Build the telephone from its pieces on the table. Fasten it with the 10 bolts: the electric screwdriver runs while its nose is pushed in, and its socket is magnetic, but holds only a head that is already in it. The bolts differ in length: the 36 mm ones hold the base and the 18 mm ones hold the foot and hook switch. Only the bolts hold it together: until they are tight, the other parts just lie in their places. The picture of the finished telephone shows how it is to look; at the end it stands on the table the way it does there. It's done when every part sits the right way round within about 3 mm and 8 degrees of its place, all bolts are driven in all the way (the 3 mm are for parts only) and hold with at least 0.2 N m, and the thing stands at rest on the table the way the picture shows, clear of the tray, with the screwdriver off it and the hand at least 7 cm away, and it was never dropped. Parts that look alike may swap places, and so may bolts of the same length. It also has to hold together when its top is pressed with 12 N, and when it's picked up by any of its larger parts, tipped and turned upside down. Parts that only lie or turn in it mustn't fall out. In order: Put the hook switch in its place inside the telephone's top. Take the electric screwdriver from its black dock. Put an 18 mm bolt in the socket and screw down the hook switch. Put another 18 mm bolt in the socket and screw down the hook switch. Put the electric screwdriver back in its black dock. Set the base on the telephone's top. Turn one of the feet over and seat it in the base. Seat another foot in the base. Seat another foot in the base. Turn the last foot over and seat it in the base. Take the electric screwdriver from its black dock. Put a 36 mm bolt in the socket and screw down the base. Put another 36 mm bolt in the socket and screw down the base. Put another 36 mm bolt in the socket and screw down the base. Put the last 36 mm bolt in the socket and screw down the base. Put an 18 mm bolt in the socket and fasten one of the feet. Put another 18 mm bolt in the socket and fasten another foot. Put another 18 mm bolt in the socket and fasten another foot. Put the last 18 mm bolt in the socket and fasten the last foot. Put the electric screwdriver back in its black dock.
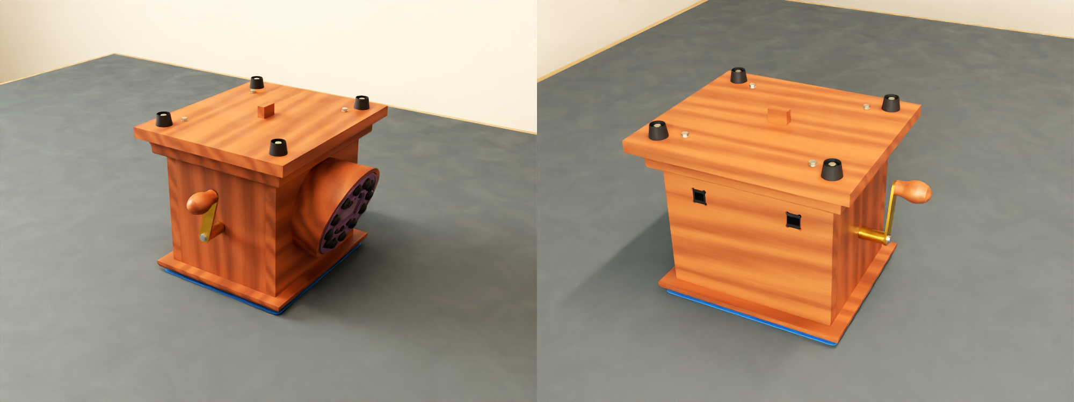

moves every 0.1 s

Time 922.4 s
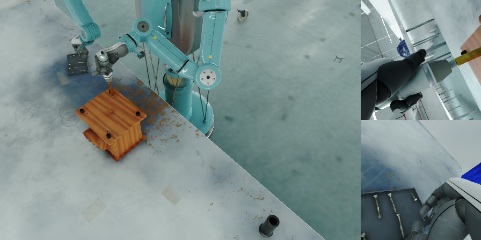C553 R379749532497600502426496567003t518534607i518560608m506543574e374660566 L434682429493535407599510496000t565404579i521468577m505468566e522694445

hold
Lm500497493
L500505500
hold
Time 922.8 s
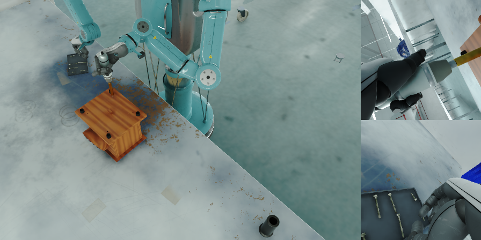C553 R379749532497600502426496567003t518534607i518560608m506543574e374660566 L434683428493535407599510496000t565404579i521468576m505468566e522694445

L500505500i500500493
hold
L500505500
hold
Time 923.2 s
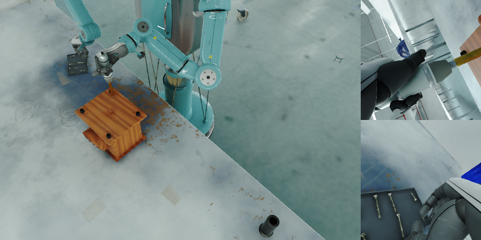C553 R379749532497600502426496567003t518534607i518560608m506543574e374660566 L434683428493535407599510496000t565404579i521468576m505468566e522694445

hold
L500505500
hold
hold
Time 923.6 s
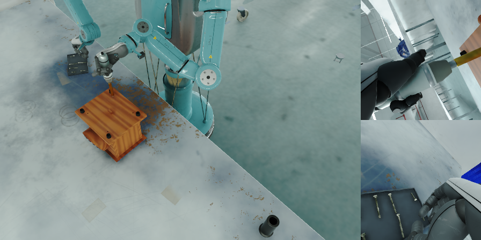C553 R379749532497600502426496567003t518534607i518560608m506543574e374660566 L434683428493535407599510496000t565404579i521468576m505468566e522694445

L500505501
hold
L500505500
L500505500
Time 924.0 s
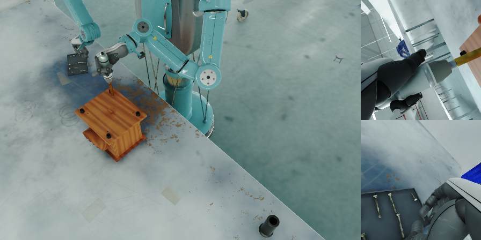C553 R379749532497600502426496567003t518534607i518560608m506543574e374660566 L434683428493535407599510496000t565404579i521468576m505468566e522694445

hold
hold
L500505500
hold
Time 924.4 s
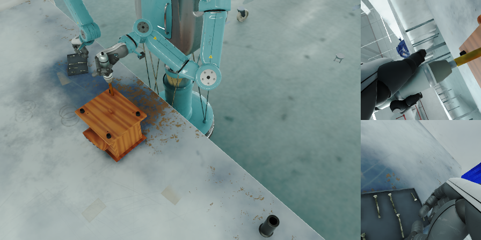C553 R379749532497600502426496567003t518534607i518560608m506543574e374660566 L434683428493535407599510496000t565404579i521468576m505468566e522694445

hold
L500505500
hold
hold
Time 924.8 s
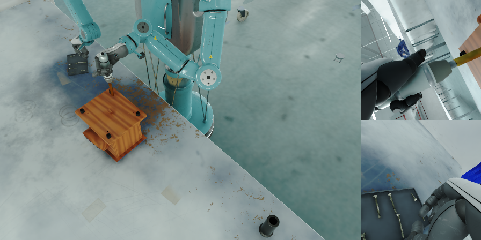C553 R379749532497600502426496567003t518534607i518560608m506543574e374660566 L434683428493535407599510496000t565404579i521468576m505468566e522694445

L500506500
hold
hold
hold
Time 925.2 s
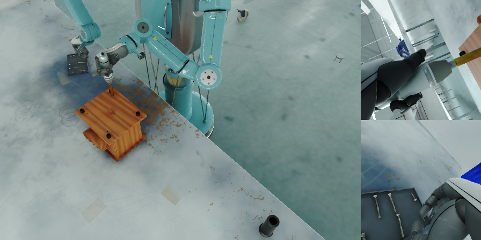C553 R379749532497600502426496567003t518534607i518560608m506543574e374660566 L434683428493535407599510496000t565404579i521468576m505468566e522694446

hold
hold
hold
hold
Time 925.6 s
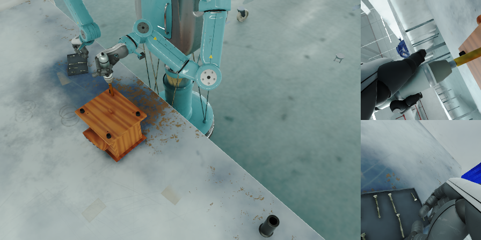C553 R379749532497600502426496567003t518534607i518560608m506543574e374660566 L434684428493535407599510496000t565404579i521468576m505468566e522694446

hold
L500505500
hold
L500506500
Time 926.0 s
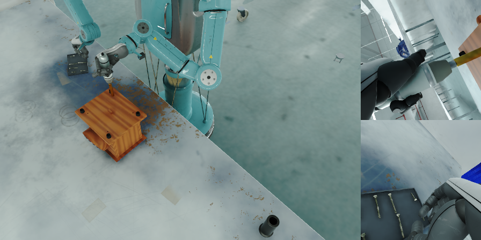C553 R379749532497600502426496567003t518534607i518560608m506543574e374660566 L434684428493535407599510496000t565404579i521468576m505468566e522694446

hold
hold
hold
hold
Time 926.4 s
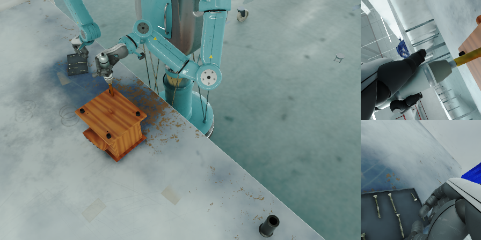C553 R379749532497600502426496567003t518534607i518560608m506543574e374660566 L434684428493535407599510496000t565404579i521468576m505468566e522694446

hold
hold
hold
L500506500
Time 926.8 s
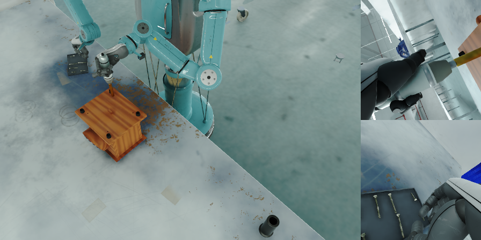C553 R379749532497600502426496567003t518534607i518560608m506543574e374660566 L434684428493535407599510496000t565404579i521468576m505468566e522694446

hold
hold
hold
hold
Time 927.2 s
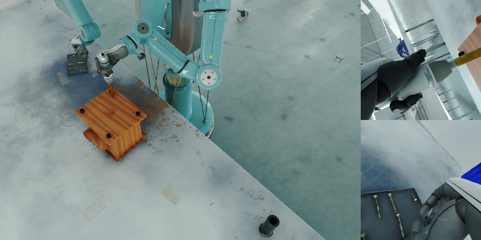C553 R379749532497600502426496567003t518534607i518560608m506543574e374660566 L434684428493535407599510496000t565404579i521468576m505468566e523694446

hold
hold
L500505501
Li501500493m500497493
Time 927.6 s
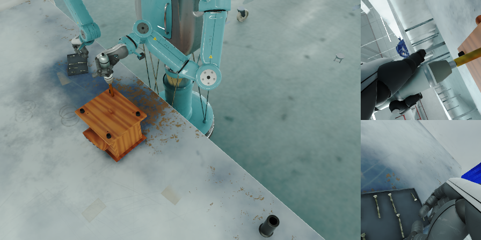C553 R379749532497600502426496567003t518534607i518560608m506543574e374660566 L434684429493535407599510497000t565404579i521468576m505468565e522694446

Li501500493
hold
hold
Lm501497493
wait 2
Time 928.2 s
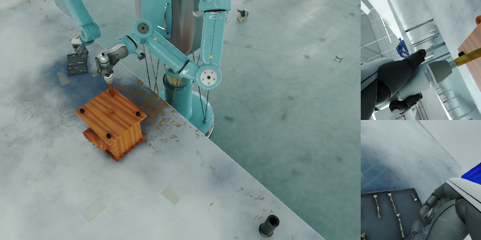C553 R379749532497600502426496567003t518534607i518560608m506543574e374660566 L434684429493535407599510496000t565404579i521469576m505469565e522694446

hold
hold
hold
hold
hold
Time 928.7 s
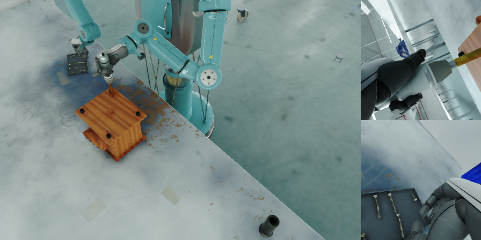C553 R379749532497600502426496567003t518534607i518560608m506543574e374660566 L434684429493535407599510496000t565404579i521469576m505469565e522694446

hold
hold
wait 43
R499502499
R498505498e502507501 L500504500
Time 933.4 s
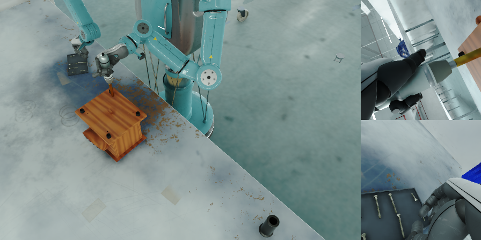C553 R379749532497600502426496567003t518534607i518560608m506543574e374660566 L434684429493535407599510496000t565404579i521469576m505469565e522694446

R496510496e504513502 L500503500
R495514495 L500501500
R495516495 L500500500
R496515496 L500499500
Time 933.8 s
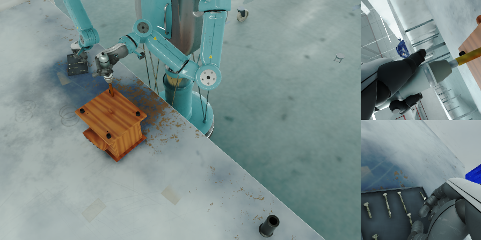C553 R377755530497600502426496567003t518534607i518560608m506543574e376665565 L434683428493535407599509496000t565404579i521469576m505469565e522694446

R498513497 L500496501
R499510499t499501500i500499500 L500494501
R500507500 L498490503
R500504501i500498500 L496488505500501500500
